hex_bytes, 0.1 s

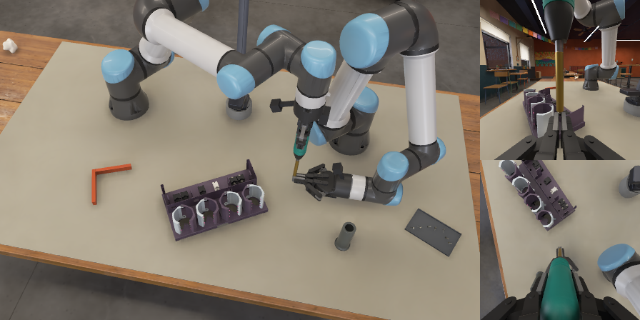R 173 917 743, -1 100 1, 27 -1 96, 36. L 191 1118 741, -98 0 19, 19 0 98, 2. Camera 2011, 0 81 59, 100 0 0

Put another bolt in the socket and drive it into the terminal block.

800800800800800800B11800800800800800800FFF
